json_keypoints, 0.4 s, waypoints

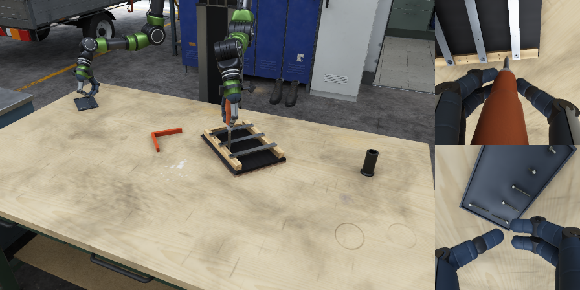R 535 -416 52, 4 14 -99, -100 4 -3, 8, tips 0 -13 129, 12 12 131, -12 12 131. L 737 388 181, 2 -3 -100, 79 61 0, 19, tips 0 17 144, 12 -20 146, -12 -19 146. Base. Camera 1759 776 764, -78 -33 -53, -39 92 0
{"right": {"points": [530.4, -433.5, 170.8, 548.8, -417.0, 52.6, 521.2, -415.9, 51.7], "thumb": [0.0, -13.2, 129.4], "index": [11.5, 11.6, 130.8], "middle": [-11.5, 11.6, 130.6]}, "left": {"points": [735.6, 391.7, 300.6, 753.0, 400.2, 180.6, 721.9, 376.4, 180.8], "thumb": [0.0, 16.9, 144.3], "index": [11.5, -20.1, 145.9], "middle": [-11.5, -18.6, 146.3]}, "base": [0.0, 0.0, 0.000]}

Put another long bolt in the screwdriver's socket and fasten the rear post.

{"right": {"points": [530.3, -433.6, 170.8, 548.7, -417.1, 52.6, 521.0, -416.1, 51.7], "thumb": [0.0, -13.2, 129.3], "index": [11.5, 11.0, 130.9], "middle": [-11.5, 11.7, 130.5]}, "left": {"points": [736.4, 390.7, 296.1, 748.1, 394.6, 176.1, 728.8, 379.8, 176.2], "thumb": [0.0, -5.0, 133.7], "index": [11.5, -2.7, 139.7], "middle": [-11.5, -0.6, 139.3]}, "base": [0.0, -0.1, 0.000]}
